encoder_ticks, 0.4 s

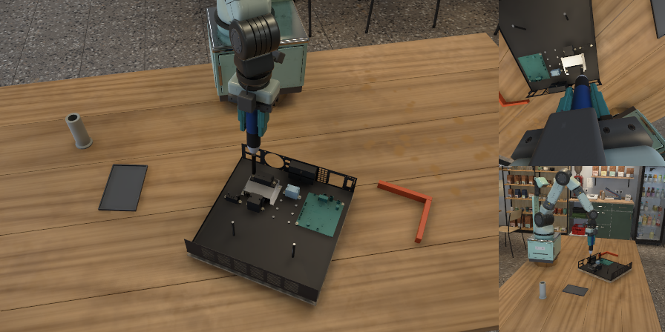R joints 30 25 29 126 -25 33 51, 379 -66 223, 2 -3 -100, -53 -85 1, 32. Camera 1050 -164 892, -64 8 -76, 15 99 -2
2385,2335,2383,3484,1758,2418,2631,32

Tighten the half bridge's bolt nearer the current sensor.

2393,2336,2386,3480,1763,2421,2621,22
